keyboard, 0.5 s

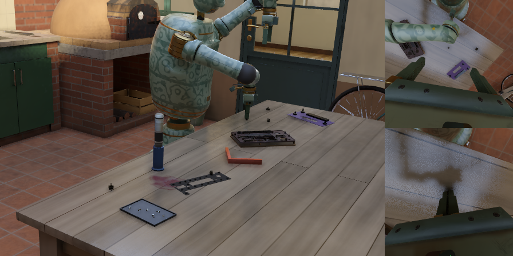R 308 670 2338, 0 100 0, 7 0 100, 2. L 373 284 2332, 0 100 0, 31 0 95, 110. Base. Camera 692, 1 30 95, 100 -5 0

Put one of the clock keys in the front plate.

R> r4 z2 L> d1 f5 w3 q1 x40
